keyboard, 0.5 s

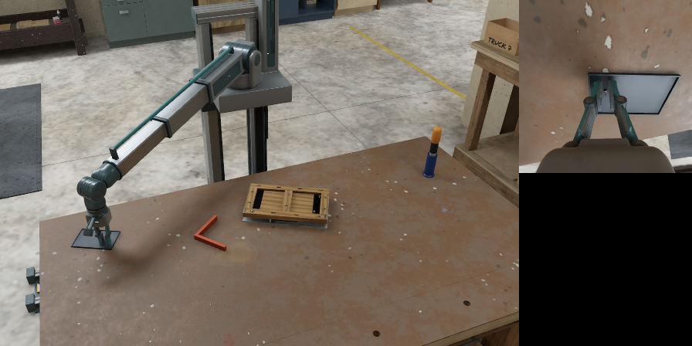R -566 1189 1330, 0 100 0, -100 0 5, 11. Base. Camera 1209, -1 56 83, 100 2 0

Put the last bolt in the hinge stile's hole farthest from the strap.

> f1 x5
